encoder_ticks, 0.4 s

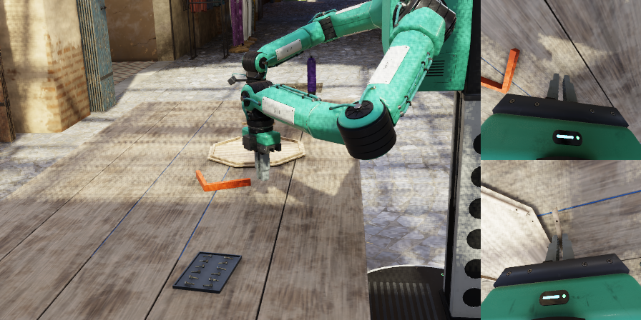R joints 70 52 -89 102 -105 78 -126, 561 -281 58, 0 0 -100, -5 -100 0, 8. L joints 37 58 -52 118 63 -93 92, 470 308 66, 0 0 -100, -67 75 0, 9. Torso joints 637. Base. Camera 268 1773 589, 17 -94 -31, -99 -16 -5
2846,2636,1036,3205,852,2938,619,8,2468,2704,1460,3388,2767,985,3092,9,637,0,0,2048

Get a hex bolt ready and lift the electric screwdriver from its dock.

2850,2593,1008,3193,844,2922,539,0,2430,2798,1524,3308,2818,1044,3272,10,636,0,0,2048
